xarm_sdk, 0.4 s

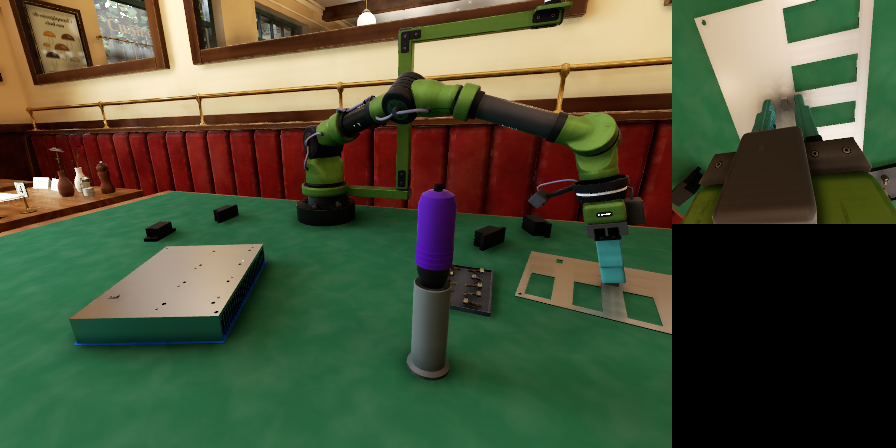R 206 615 26, 6 26 -96, 98 -20 1, 30. Camera 831 410 283, -86 -40 -31, -40 91 -4
arm.set_servo_cartesian([206.3, 614.9, 25.7, 179.6, -15.8, 78.3])
arm.set_gripper_position(272)

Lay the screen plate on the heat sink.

arm.set_servo_cartesian([206.2, 615.4, 18.1, 179.8, -15.9, 78.5])
